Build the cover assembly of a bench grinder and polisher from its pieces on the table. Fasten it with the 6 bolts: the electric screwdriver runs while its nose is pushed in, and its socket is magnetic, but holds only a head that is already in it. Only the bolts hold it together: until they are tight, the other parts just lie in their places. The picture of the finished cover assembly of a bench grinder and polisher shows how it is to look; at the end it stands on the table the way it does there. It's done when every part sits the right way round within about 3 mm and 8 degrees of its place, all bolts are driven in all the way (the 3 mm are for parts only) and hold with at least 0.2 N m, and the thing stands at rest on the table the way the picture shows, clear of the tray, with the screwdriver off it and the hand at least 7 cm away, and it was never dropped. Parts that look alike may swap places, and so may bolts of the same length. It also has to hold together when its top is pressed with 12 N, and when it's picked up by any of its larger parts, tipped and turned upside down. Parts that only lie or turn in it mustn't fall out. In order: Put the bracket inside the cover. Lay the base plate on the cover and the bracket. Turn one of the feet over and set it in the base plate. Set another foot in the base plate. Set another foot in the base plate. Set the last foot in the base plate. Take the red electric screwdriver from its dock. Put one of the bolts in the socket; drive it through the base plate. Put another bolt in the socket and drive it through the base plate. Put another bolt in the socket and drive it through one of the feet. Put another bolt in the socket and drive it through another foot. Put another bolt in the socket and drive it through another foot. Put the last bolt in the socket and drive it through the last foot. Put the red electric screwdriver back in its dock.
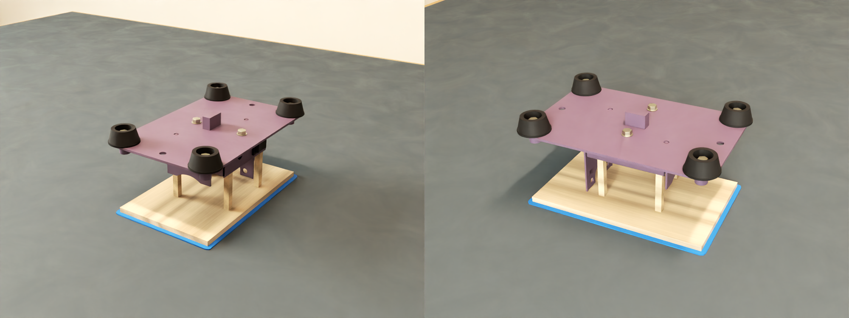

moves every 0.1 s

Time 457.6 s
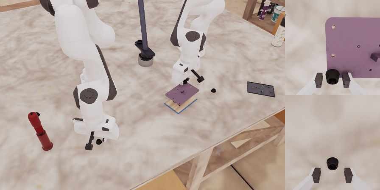C545 R451734411499600500402499518046e436587465 L561720499500600500428500430038e586580566

R500510500
R500508500
R500505500
R500503500
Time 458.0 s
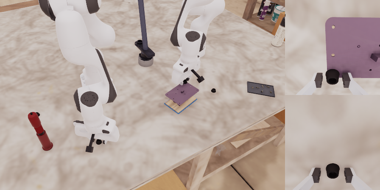C545 R451737411499600500402500518046e437590462 L561720499500600500428500430038e586580566

hold
R500500500500500500468
hold
hold
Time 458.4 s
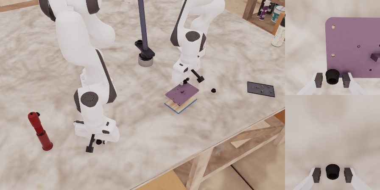C545 R451738411499600500402500518039e437590462 L561720499500600500428500430038e586580566

hold
hold
hold
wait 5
Re512499501
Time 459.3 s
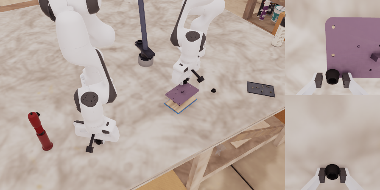C545 R451738411499600500402500518026e437590462 L561720499500600500428500430038e586580566

hold
R500500500
hold
R500500500
